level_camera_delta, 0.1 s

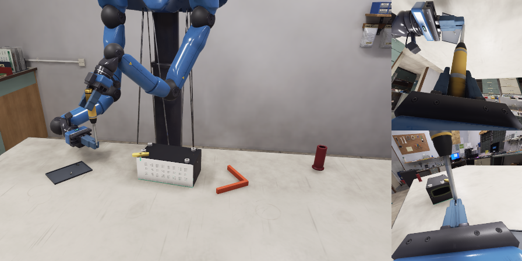R -395 509 1037, 84 13 -53, -53 0 -84, 3. L -399 339 1016, -41 78 -47, 74 -1 -67, 34. Base. Camera 609, 1 39 92, 100 -1 0

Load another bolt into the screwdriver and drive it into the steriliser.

R502500500491499486503 L500501501500500500490 B500500500
